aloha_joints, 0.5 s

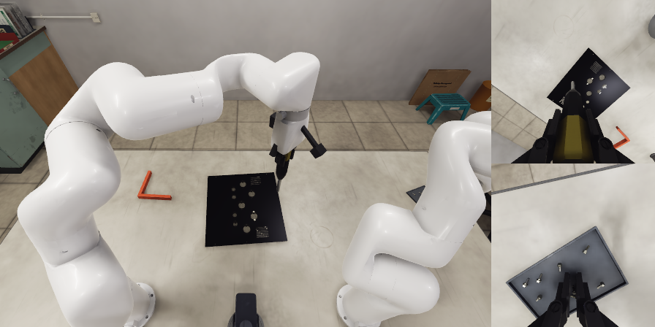R joints -22 28 -25 120 9 30 50, 409 -721 30, -3 -14 -99, -98 19 0, 8. L joints 45 15 10 85 -2 81 100, 389 -111 309, -1 0 -100, -70 71 1, 33. Camera -82 0 806, 66 0 -75, 0 -100 0
[0.786, 0.259, 0.170, 1.486, -0.041, 1.408, 1.738, 0.37, -0.379, 0.488, -0.435, 2.103, 0.157, 0.520, 0.873, 0.09]

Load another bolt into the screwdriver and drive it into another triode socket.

[0.786, 0.259, 0.170, 1.482, -0.041, 1.411, 1.738, 0.00, -0.379, 0.488, -0.435, 2.103, 0.157, 0.520, 0.873, 0.00]
